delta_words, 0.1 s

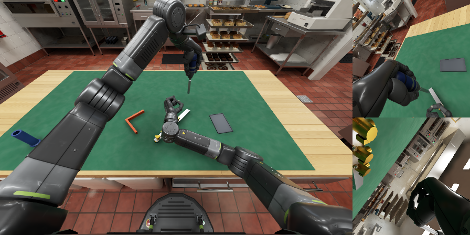R 21 428 483, 65 3 76, -76 -1 65, 0, tips 17 40 105, 19 54 107, 6 45 66, -10 42 59, -21 41 53. L 66 259 488, 0 100 -1, -71 0 -71, 25, tips 15 -24 124, 23 -64 126, 5 -64 125, -10 -43 56, -22 -42 51. Base. Head 0 46. Camera 588, 0 76 65, 100 0 0

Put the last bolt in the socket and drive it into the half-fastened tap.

R right 2 up 1 away 5 ccw 1 tipright 1 open 1t501502500i500497498m500500500r500500500l500500500 L right 7 near 9 tipaway 0 close 15t503466487i498518493m501516493r499500500l500500500 B500500500
